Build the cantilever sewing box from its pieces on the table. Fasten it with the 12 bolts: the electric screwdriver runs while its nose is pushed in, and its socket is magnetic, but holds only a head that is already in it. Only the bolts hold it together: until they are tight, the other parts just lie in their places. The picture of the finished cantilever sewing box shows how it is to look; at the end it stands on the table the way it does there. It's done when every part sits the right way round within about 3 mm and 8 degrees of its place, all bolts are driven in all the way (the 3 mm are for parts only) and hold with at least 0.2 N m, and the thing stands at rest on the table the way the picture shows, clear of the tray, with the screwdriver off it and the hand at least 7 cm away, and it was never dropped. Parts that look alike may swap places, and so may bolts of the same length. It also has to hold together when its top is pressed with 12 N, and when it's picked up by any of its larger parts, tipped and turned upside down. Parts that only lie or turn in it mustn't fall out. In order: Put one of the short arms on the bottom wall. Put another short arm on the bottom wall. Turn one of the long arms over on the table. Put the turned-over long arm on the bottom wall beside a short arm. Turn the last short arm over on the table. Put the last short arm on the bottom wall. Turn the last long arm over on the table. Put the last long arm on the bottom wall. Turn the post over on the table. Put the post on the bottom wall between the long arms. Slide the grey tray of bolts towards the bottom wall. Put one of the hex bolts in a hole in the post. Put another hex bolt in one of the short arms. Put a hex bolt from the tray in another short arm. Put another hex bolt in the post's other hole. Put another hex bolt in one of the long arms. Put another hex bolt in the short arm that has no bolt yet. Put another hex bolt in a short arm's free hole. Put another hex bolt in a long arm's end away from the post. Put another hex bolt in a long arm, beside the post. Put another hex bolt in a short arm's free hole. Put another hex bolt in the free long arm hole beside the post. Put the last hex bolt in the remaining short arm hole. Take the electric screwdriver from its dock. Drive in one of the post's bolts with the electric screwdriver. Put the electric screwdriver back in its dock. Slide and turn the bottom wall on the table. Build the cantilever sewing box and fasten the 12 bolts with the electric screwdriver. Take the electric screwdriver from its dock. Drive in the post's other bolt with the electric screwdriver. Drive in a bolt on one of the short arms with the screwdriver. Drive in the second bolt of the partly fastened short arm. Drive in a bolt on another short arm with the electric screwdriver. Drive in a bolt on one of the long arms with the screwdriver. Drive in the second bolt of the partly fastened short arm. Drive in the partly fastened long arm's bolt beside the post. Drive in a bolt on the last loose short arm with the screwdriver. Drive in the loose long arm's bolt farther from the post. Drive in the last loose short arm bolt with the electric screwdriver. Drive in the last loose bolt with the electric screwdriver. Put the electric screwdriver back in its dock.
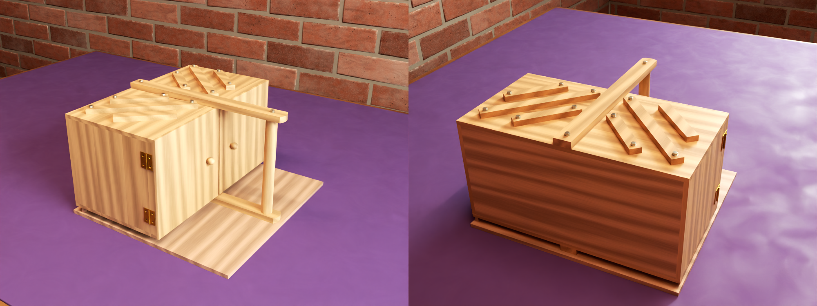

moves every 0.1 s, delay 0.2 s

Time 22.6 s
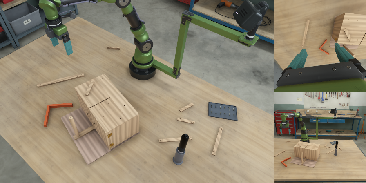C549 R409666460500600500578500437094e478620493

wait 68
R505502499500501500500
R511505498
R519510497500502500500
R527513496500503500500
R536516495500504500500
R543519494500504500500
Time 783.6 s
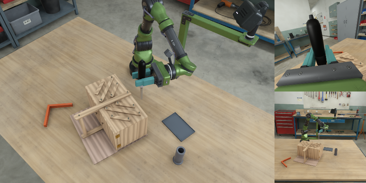C549 R492658405404501473473500596034e513620478

R475505530500514500500
R481510522500511500500
R488513513500508500500
R494513506500505500500
R498511502
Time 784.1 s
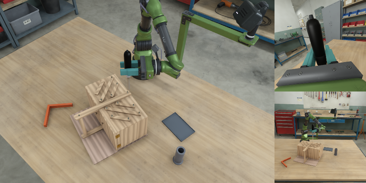C549 R478661421400501497497500600034e510618483

R499507500
hold
hold
hold
hold
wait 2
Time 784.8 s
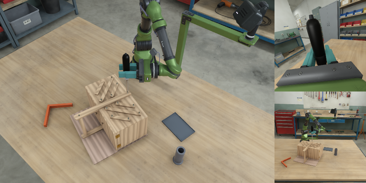C549 R477665422400501498498500600034e510619481

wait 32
R500500500
R500501501
R500502501
hold
R500502500
R499502500
R499503500
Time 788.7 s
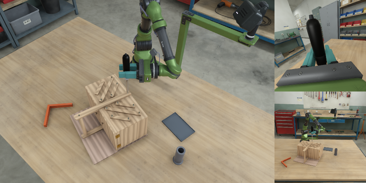C549 R477665422400501498498500600034e510619480

R500503500
R500503499
R500504499
R499504500500500501500
hold
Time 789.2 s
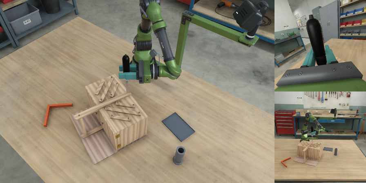C549 R477667421400501498498500600034e510619479

hold
hold
hold
hold
hold
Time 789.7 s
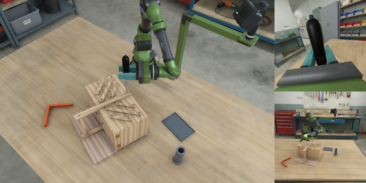C549 R477667422400500498498499600034e510619479

hold
hold
hold
hold
hold
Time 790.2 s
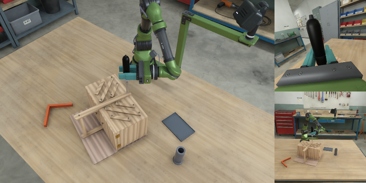C549 R477667421400501498498500600034e510619479

hold
hold
R500502500
hold
hold
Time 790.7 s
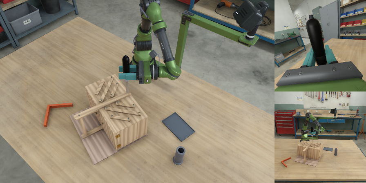C549 R477667421400501498498500600034e510619479

hold
hold
hold
hold
hold
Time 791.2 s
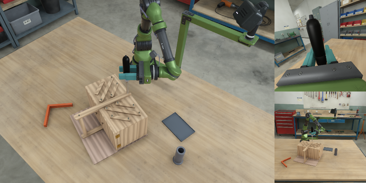C549 R477667421400500498498500600034e510620479

hold
hold
hold
R499502501
R499503501
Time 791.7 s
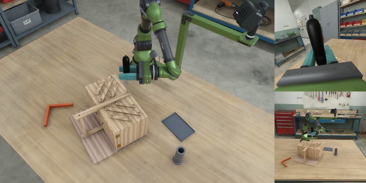C549 R477667421400500498498500600034e510620479

R500503501
R500503501
hold
R499503500
hold
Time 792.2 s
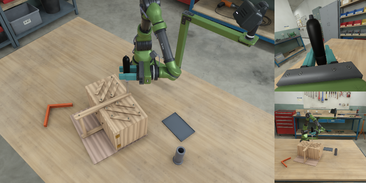C549 R477668422400500498498501600034e510620479

hold
hold
hold
hold
hold
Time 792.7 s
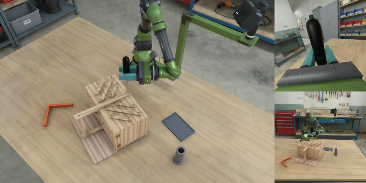C549 R477668421400500498498500600034e510620479

hold
R500503501
hold
hold
hold
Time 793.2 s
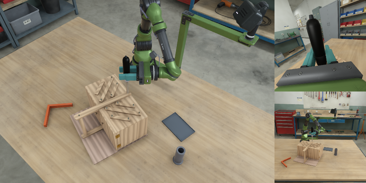C549 R477668422400500498498500600034e510620479

hold
hold
hold
hold
R500503500
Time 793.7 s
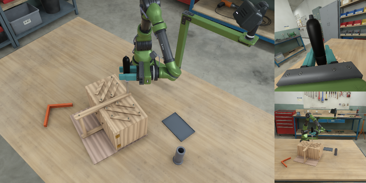C549 R477668422400500498498500600034e510620478

hold
hold
R499503501
hold
hold
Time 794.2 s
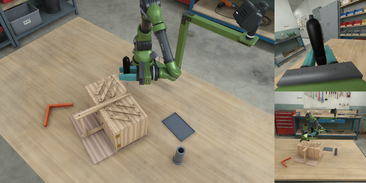C549 R477668421400500498498500600034e510620478

hold
hold
hold
hold
hold
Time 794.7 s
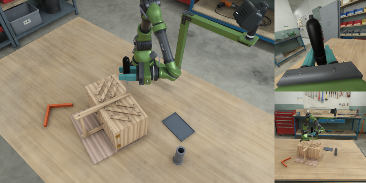C549 R477669422400500498498500600034e510620478

R499503500
hold
hold
hold
hold
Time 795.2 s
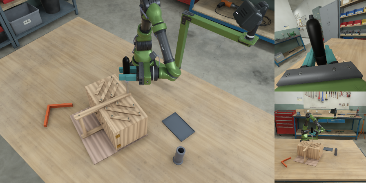C549 R477669421400501498498500600034e510620478

hold
hold
hold
R500503501
hold
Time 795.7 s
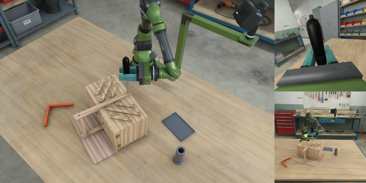C549 R477669421400501498498500600034e510620478

R499503500
hold
hold
R500502501
hold
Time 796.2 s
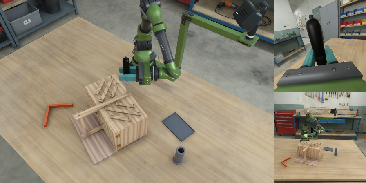C549 R477669421400501498498500600034e510620478

hold
hold
R499502501
hold
hold
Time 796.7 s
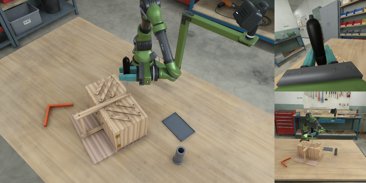C549 R477669422400500498498500600034e510620478

R499503501
hold
hold
hold
hold
R500503501
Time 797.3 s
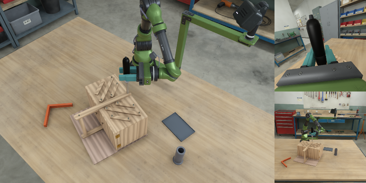C549 R477669421400500498498500600034e510620478

hold
hold
hold
hold
hold
hold
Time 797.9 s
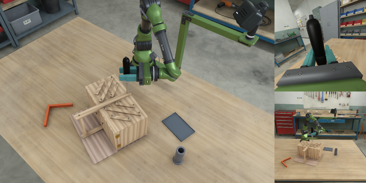C549 R477669422400500498498500600034e510620478

hold
hold
hold
hold
R499504501
hold
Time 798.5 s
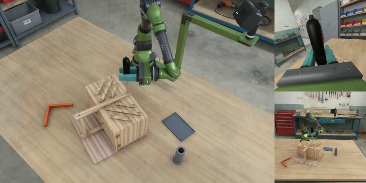C549 R477669422400500498498500600034e510620478

hold
hold
hold
hold
hold
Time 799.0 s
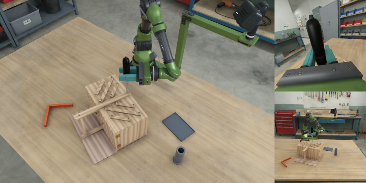C549 R477669422400500498498501600034e510620478

hold
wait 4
R500502500
R499499500
R499494500
R500490501
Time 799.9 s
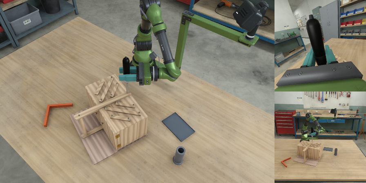C549 R477669421400500498498500600034e510620478

R500488500
R500490499
R500494500
R500497500
hold
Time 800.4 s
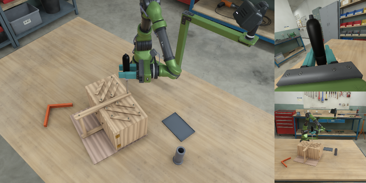C549 R477665421400500498498500600034e510619481

hold
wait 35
R498500498500502500500
R495500495500505500500
R491499490500509500500
R489498486500511500500
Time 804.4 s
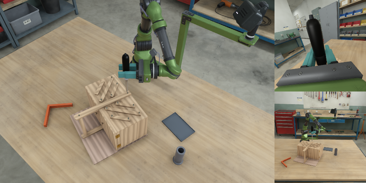C549 R476664420400500502502500600034e510620479

R486499483500513500500
R484500481500514500500
R486501483500513500500
R490501487500510500500
R494501492500506500500
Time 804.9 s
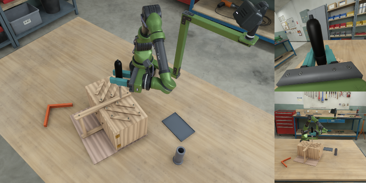C549 R469664412403500526526500597034e512627464

R496501496500503500500
hold
hold
hold
hold
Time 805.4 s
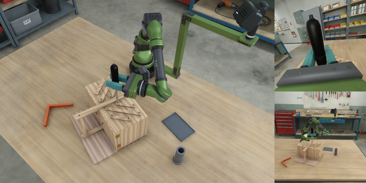C549 R467665409405500532532500595034e513630460

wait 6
R500500499
R500501499
R500502499
R500502500
R500502500
R500502500
R500502500
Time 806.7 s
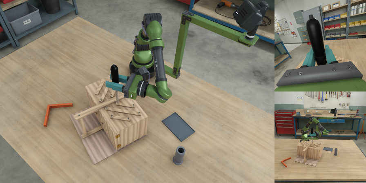C549 R467666409405500532532500595034e513631460

R499501501
hold
R499500500
R500501500
R500502500
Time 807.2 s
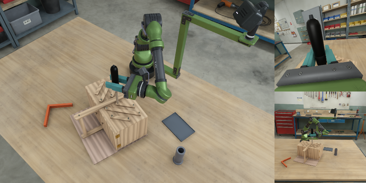C549 R467667409405500532532500595034e512631459

R500503500
R500504500
R500504501
Re504501499
hold
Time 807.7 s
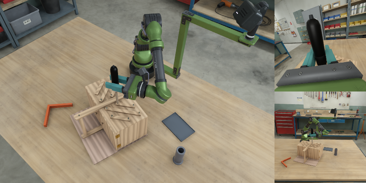C549 R467667409405501532532500595034e512631459

hold
hold
hold
hold
hold
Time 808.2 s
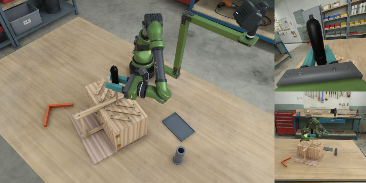C549 R467667409405501532532501595034e513631459

hold
hold
hold
R500503500
R500504500
R500505500
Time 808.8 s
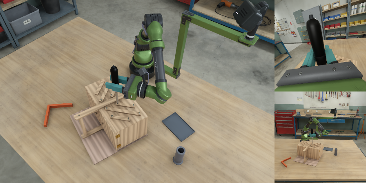C549 R467667409405501532532501595034e513631459

R500505500
hold
hold
hold
hold
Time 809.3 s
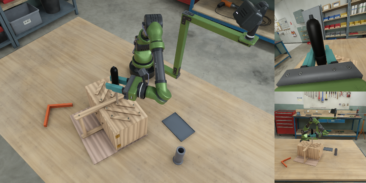C549 R467668409405501532532500595034e513631459

hold
hold
R500504501
hold
hold
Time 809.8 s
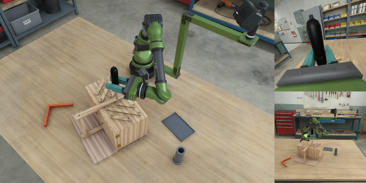C549 R467668409405501532532500595034e513631459

hold
hold
hold
hold
R500504500
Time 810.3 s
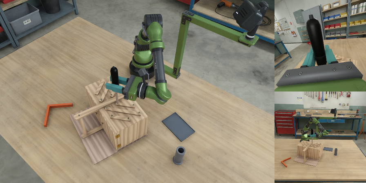C549 R467668409405501532532500595034e513631459

hold
hold
hold
hold
hold
